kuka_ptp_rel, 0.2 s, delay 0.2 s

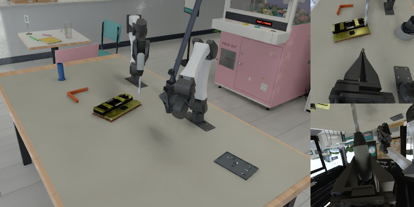R joints 66 -31 124 18 97 0, 219 5 249, 49 79 -36, -86 51 -4, 37. L joints -26 -8 134 82 36 41, 235 213 153, 11 -85 -52, -97 2 -24, 2. Camera 965 1171 723, -52 -72 -45, -82 58 3

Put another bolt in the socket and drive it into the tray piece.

R: PTP_REL {A1 4.05, A2 0.75, A3 0.57, A4 -8.14, A5 3.71, A6 0.20}
R: GRIP(27.2)
L: PTP_REL {A1 5.72, A2 -4.32, A3 1.87, A4 -5.53, A5 -2.03, A6 9.12}
L: GRIP(0.0)
